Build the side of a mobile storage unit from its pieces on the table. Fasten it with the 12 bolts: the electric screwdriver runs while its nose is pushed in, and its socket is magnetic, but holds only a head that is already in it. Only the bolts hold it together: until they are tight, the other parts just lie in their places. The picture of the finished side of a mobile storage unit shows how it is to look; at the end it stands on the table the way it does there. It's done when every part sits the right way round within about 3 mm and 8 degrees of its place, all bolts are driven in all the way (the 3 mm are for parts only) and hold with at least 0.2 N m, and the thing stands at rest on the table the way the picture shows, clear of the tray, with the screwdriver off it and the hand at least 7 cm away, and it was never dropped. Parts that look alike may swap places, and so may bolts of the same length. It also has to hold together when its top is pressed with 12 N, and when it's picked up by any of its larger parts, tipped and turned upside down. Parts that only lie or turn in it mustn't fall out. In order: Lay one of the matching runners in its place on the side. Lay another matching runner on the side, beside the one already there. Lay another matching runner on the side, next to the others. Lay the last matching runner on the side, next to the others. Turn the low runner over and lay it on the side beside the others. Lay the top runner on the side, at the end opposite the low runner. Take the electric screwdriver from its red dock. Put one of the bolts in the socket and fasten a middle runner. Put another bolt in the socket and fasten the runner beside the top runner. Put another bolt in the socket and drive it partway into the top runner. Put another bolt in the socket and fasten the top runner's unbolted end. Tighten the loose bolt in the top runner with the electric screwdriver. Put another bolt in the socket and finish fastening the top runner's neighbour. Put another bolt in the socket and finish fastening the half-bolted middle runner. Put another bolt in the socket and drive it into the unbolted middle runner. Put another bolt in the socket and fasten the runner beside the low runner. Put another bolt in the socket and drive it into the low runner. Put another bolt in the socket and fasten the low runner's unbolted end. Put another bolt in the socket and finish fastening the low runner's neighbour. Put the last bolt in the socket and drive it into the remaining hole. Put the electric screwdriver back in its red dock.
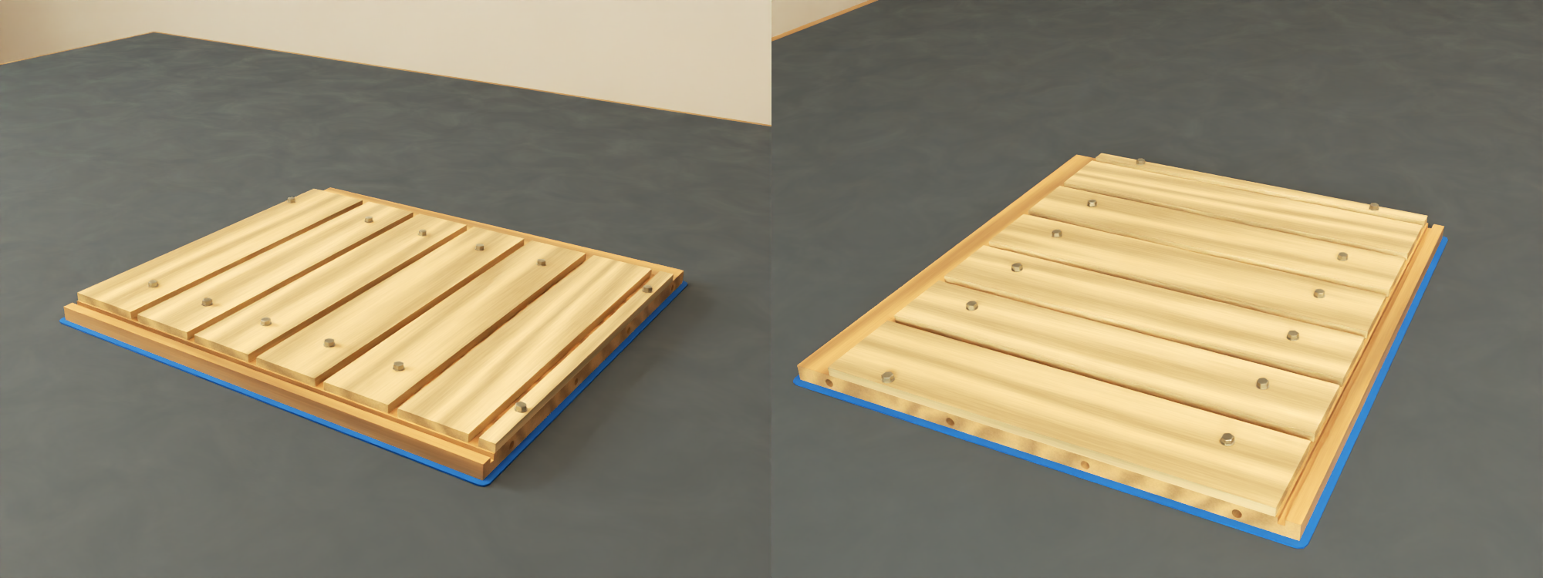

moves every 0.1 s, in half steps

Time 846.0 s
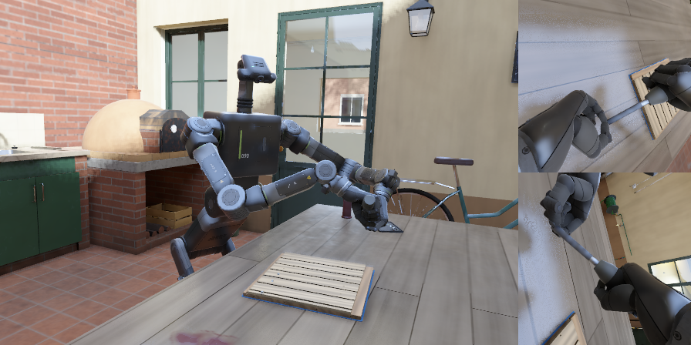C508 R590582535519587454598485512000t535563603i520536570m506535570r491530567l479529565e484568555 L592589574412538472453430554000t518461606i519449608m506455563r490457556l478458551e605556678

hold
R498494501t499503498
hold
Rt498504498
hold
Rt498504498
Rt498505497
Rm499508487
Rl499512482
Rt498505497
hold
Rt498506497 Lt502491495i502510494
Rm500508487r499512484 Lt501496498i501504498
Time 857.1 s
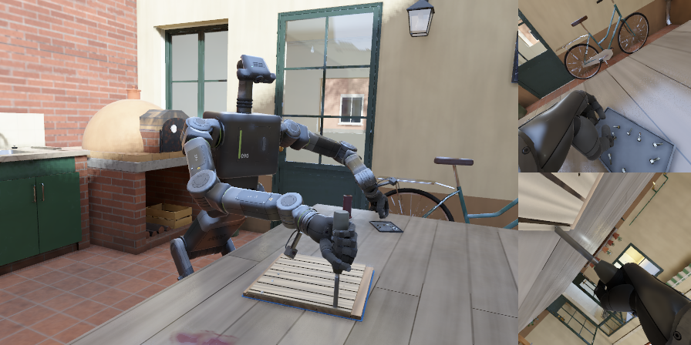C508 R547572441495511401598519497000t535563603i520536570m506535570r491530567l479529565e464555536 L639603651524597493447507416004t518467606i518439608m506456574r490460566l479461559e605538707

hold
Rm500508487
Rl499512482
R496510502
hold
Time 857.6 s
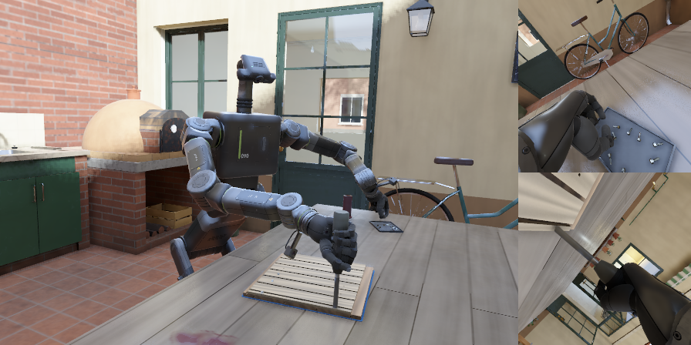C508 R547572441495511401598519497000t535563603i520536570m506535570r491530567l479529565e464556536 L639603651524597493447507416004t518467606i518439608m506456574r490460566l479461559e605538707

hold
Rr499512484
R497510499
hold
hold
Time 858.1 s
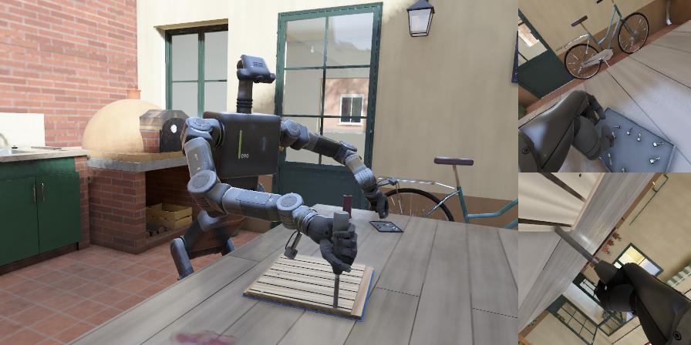C508 R547573441495511401598519497000t535563603i520536570m506535570r491530567l479529565e464556536 L639603651524597493447507416004t518467606i518439608m506456574r490460566l479461559e605538707

R496510502i501510485
Rm499508488
hold
hold
Rt499503498l499512483
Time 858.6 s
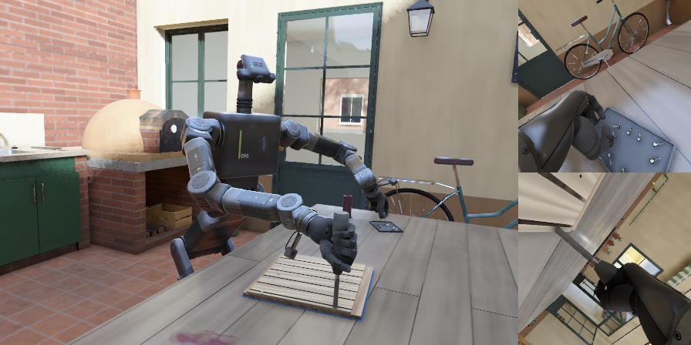C508 R547573441495511401598519497000t535563603i519536570m505535570r491530567l479529565e464556536 L639603651524597493447507416004t518467606i518439608m506456574r490460566l479461559e605538707

Rl498512483
R496510500t499504498m500508488
hold
Rt498504498
Rt498505497m501508487
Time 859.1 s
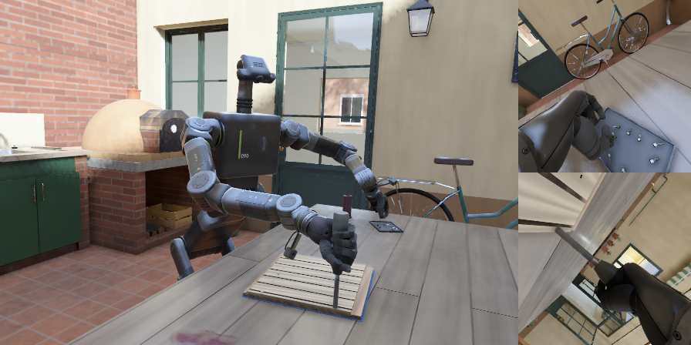C508 R547573441496511401598518498000t535564603i519536570m505535570r491530567l479529565e464556536 L639603651524597493447507416004t518467606i518439608m506456574r490460566l479461559e605538707

R497510499
Ri502510485
hold
Rt498505497
Rt499503498l499512482
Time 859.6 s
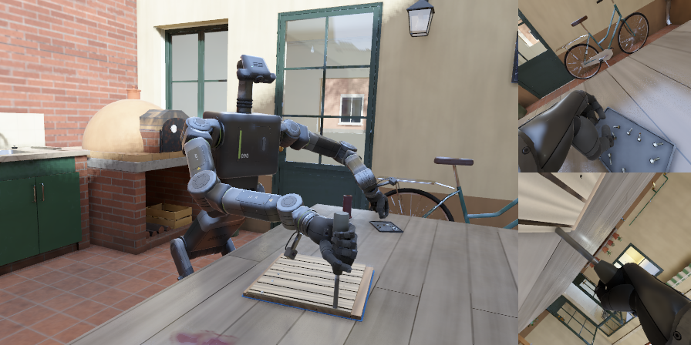C508 R547573441495511401598519498000t535564603i520536570m506535570r491530567l479529565e464556536 L639603651524597493447507416004t518467606i518439608m506456574r490460566l479461559e605538707

Rt499502499
R496508502e508524516
R495500504t499502499
R495490504
R495472504m500508487
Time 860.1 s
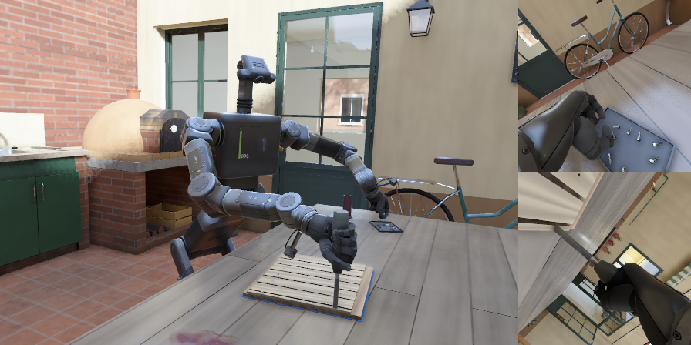C508 R546572441495511401598519497000t535563603i520536570m506535570r491530567l479529565e464558537 L640603651524597493447507416004t518467606i518439608m506456574r490460566l479461559e605539707

R496462502l498512482
R496464502t499502499
hold
R496498502
hold
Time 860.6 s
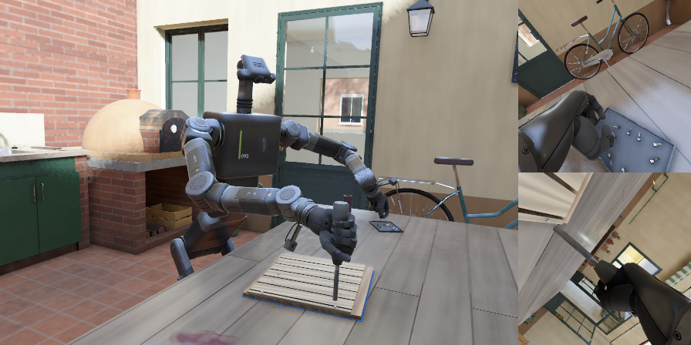C508 R546567441495510401598519497000t535563603i520536570m506535570r491530567l479529565e463557536 L639603651524597493447507416004t518467606i518439608m506456574r490460566l479461559e605538707

hold
hold
hold
hold
R494496501
R468494511
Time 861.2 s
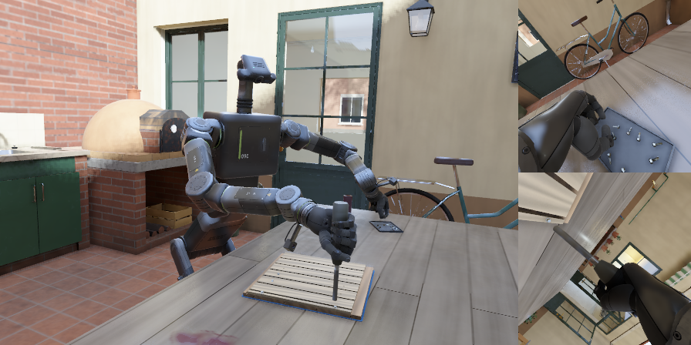C508 R545567441495510401598519497000t535563603i520536570m506535570r491530567l479529565e463557536 L640603651524597493447507416004t518467606i518439608m506456574r490460566l479461559e605538707

R434490523
R412488529
R410486530m499508487
R412488534
R411490537
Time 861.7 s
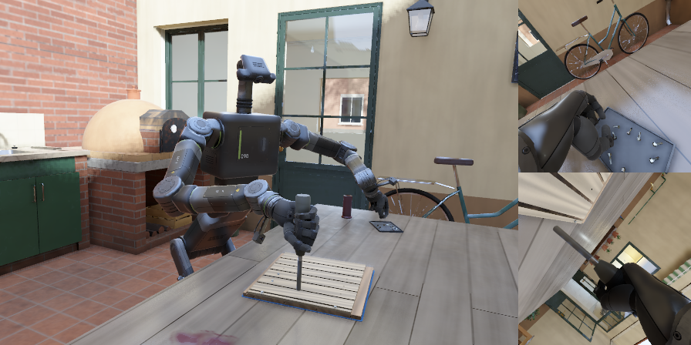C508 R524565450495510401598519497000t535563603i520536570m505535570r491530567l479529565e439560537 L639603651524597493447507416004t518467606i518439608m506456574r490460566l479461559e605538707

R408490536
R413492536m500508487
R430498530
R450508524
R469518515
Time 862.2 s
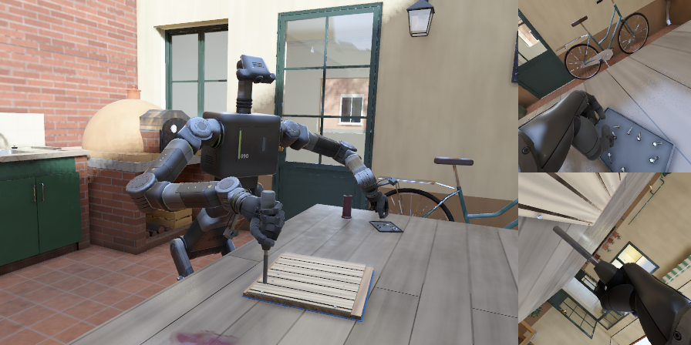C508 R506565457495510401598519497000t535563603i520536570m505535570r491530567l479529565e418559541 L639602651524597493447507416004t518467606i518439608m506456574r490460566l479461559e605539707

R486526507
R495520503
R499508503503500501500
hold
hold
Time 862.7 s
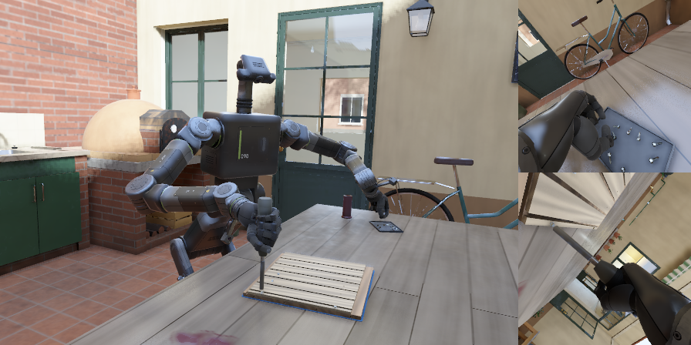C508 R505569458495510401598519497000t535563603i520536570m505535570r491530567l479529565e416561543 L639602651524597493447507416004t518467606i518439608m506456574r490460566l479461559e605539707

Rl499512482
hold
hold
hold
hold
Rm501508487l498512482
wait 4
Rm500508487
hold
R500500500
R502504499
R502506499r498512484
R500506500
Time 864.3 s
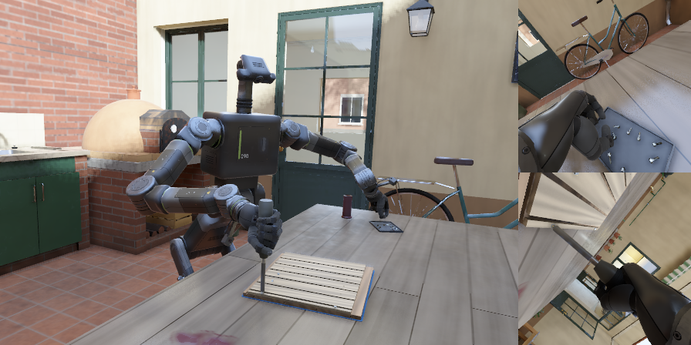C508 R506570457495510401598519497000t535563603i520536570m506535570r491530567l479529565e417562543 L639603651524597493447507416004t518467606i518439608m506456574r490460566l479461559e605539707

R498506501
R498496501m499508487
hold
hold
hold
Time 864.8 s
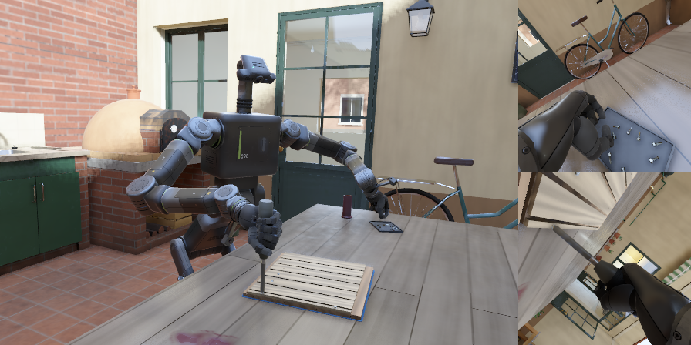C508 R506571457495511401598519497000t535563603i520536570m505535570r491530567l479529565e417562543 L639603651524597493447507416004t518467606i518439608m506456574r490460566l479461559e605539707

hold
hold
Rm500508488
R498500501
R498504501
R497508499
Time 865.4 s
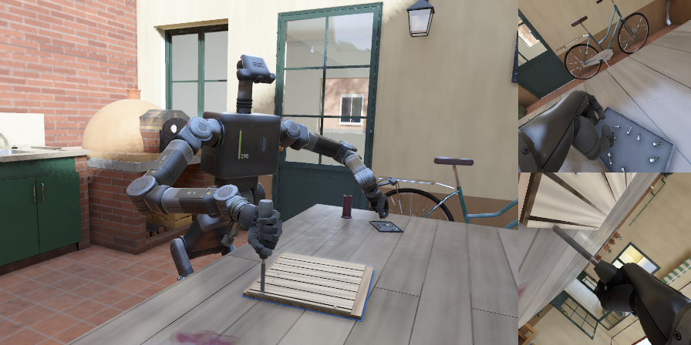C508 R506571457495510401598519497000t535563603i520536570m505535570r491530567l479529565e417562543 L639603651524597493447507416004t518467606i518439608m506456574r490460566l479461559e605539707

R499512498
Rr499512483
R499508498
R499508498m501508488
R500510500
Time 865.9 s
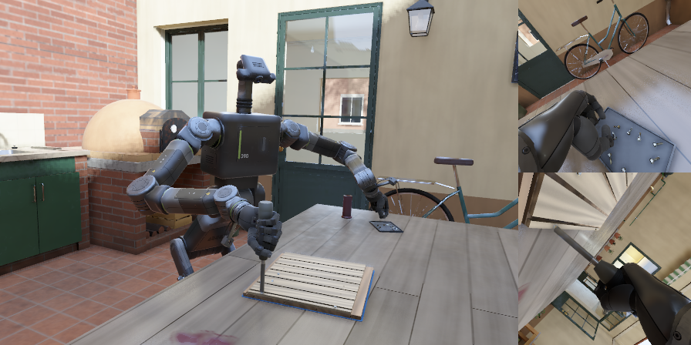C508 R506572457495511401598519497000t535563603i520536570m505535570r491530566l479529565e417562543 L639603651524597493447507416004t518467606i518439608m506456574r490460566l479461559e605539707

Rr499512484
hold
R499506498
R499508498
Rt499503498
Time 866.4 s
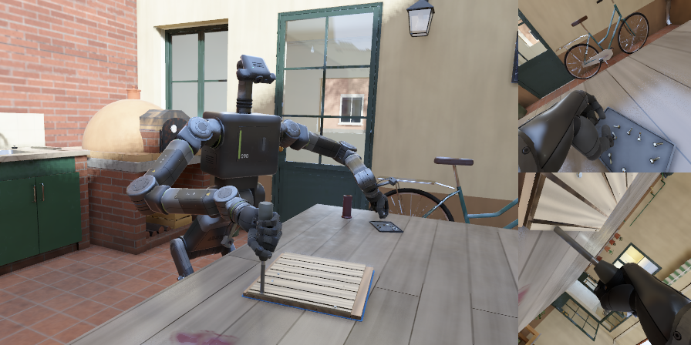C508 R506572457495512401598519498000t535563603i520536570m506535570r491530566l479529565e417562543 L639603651524597493447507416004t518467606i518439608m506456574r490460566l479461559e605539707

R499508498m500508488
R499508498t498504498
Rt498504498
R499508498
R499510498t499503498
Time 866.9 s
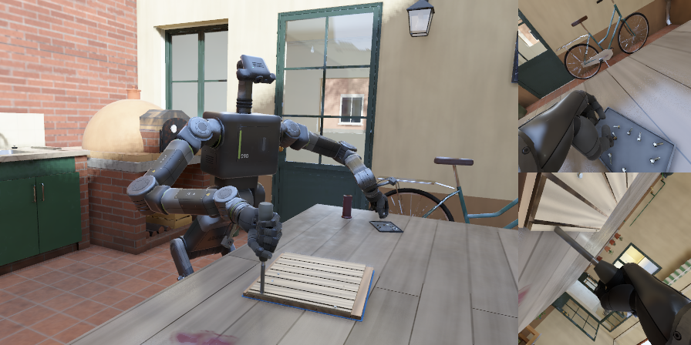C508 R506572457495512401598519498000t535564603i520536570m506535570r491530566l479529565e417562543 L639603651524597493447507416004t518467606i518439608m506456574r490460566l479461559e605539707

Rt499502499
hold
hold
hold
R500510500t499503498
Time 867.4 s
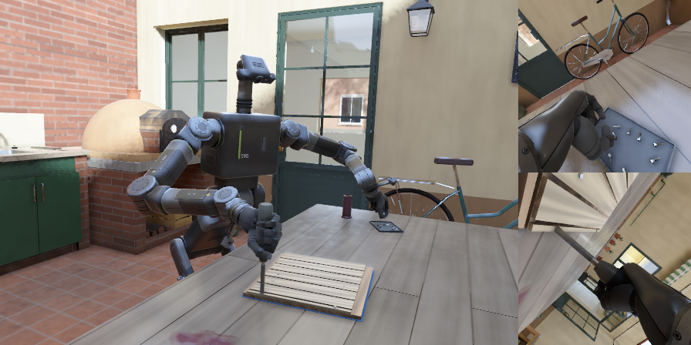C508 R506573457495512401598519498000t535563603i520536570m506535570r491530566l479529565e417562543 L639603651524597493447507416004t518467606i518439608m506456574r490460566l479461559e605539707

hold
Rt498504498m499508488
hold
hold
R499510498497502499500t498504498
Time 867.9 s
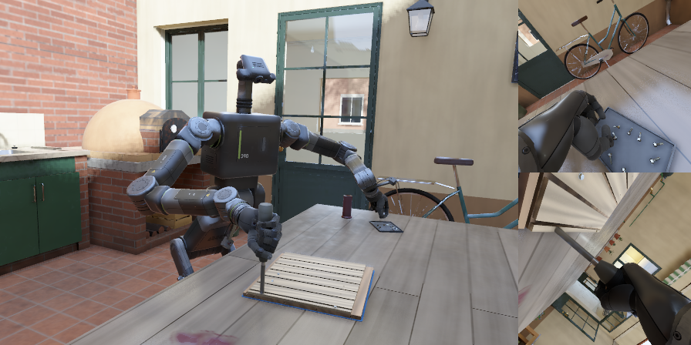C508 R506573457496512401598519498000t535564603i520536570m505535570r491530566l479529565e417562543 L639602651524597493447507416004t518467606i518439608m506456574r490460566l479461559e605539707

Rt499502499m500508488
hold
Rt499503498
Rl499512483
hold
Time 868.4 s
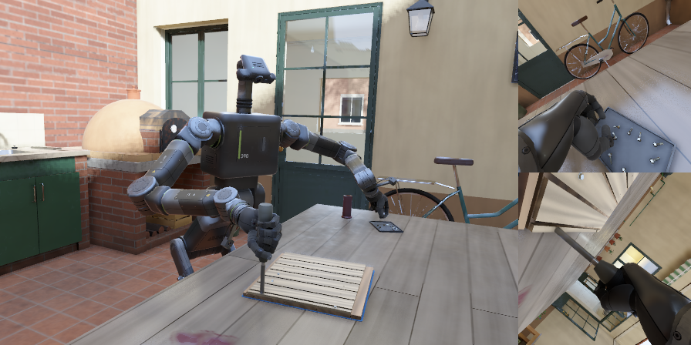C508 R506573457495512401598519498000t535564603i520536570m505535570r491530566l479529565e417562543 L639602651524597493447507416004t518467606i518439608m506456574r490460566l479461559e605539707

Rt499504498
Rm501508488
Rt498505497e506520513
R500502500
R499494503
R499478503t499503498
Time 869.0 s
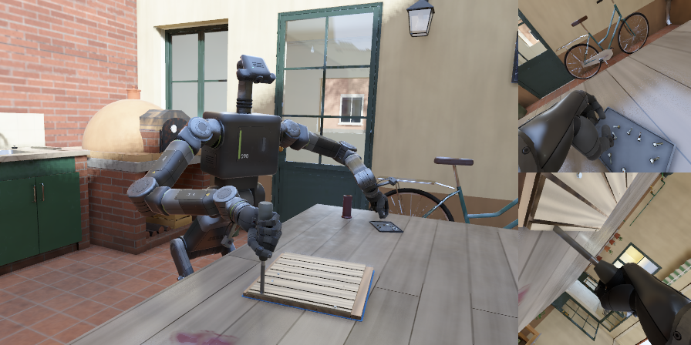C508 R505572457495512401598519498000t535564602i520536570m506535570r491530566l479529565e418563544 L639603651524597493447507416004t518467606i518439608m506456574r490460566l479461559e605539707

R499466503t499502499
R499462503t499501499
R497480504
Rt499502499l498512483
Rm500508487
hold
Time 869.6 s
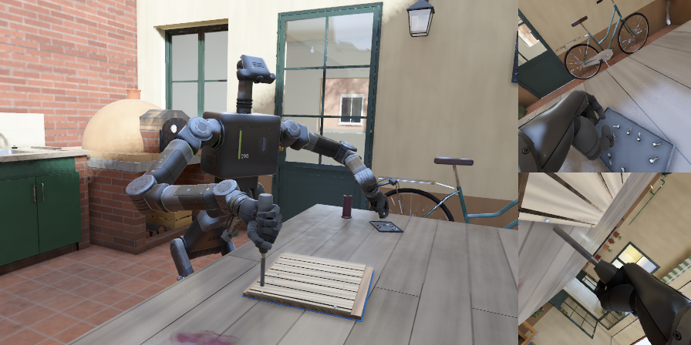C508 R505567457495510401598519497000t535563602i520536570m506535570r491530566l479529565e417561543 L639602651524597493447507416004t518467606i518439608m506456574r490460566l479461559e605539707

hold
Rm499508488
hold
Rr499512485
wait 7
Rm500508488
hold
hold
Rr498512484
hold
hold
hold
hold
hold
hold
Rm501508488
hold
Rr499512484
hold
hold
hold
Rm500508488
hold
Ri501510485
hold
Rm499508488
hold
Rt499503499
hold
Rt499504498
Rt498504498
hold
Rt498504497
Rt498505497
Rm500508487
Rt498505497
hold
hold
Rt498505497
hold
Rt498506496
hold
Ri502509485m501508488
hold
Rt499504498
Rt499501499
hold
Rt499501499m500508488
hold
hold
hold
hold
Rm499508488
hold
hold
hold
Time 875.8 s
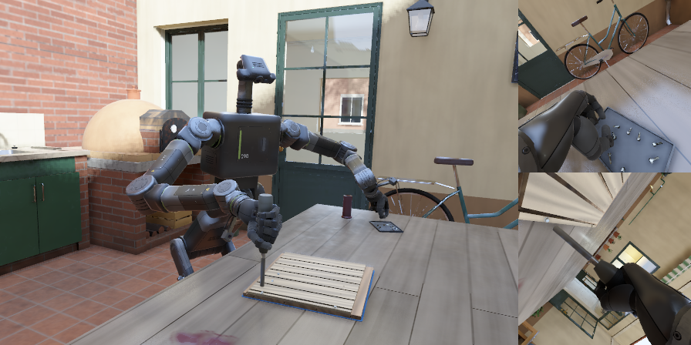C508 R505567457495510401598519497000t535563602i520536570m505535570r491530567l479529565e417561543 L639603651524597493447507416004t518467606i518439608m506456574r490460566l479461559e605539707

L507508497
L517520489
L515526490
L506526495
L500518500
